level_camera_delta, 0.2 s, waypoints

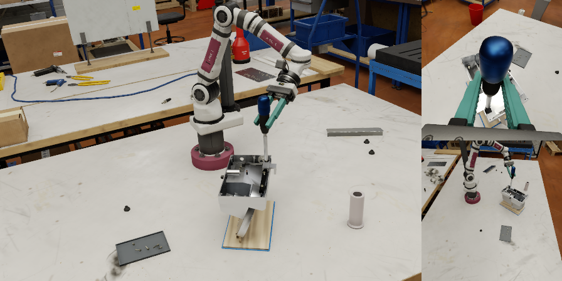R 101 510 1104, -56 53 -63, -75 0 67, 30. Camera 818, -4 45 89, 99 10 0

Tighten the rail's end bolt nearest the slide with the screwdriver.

R500501501500500501470
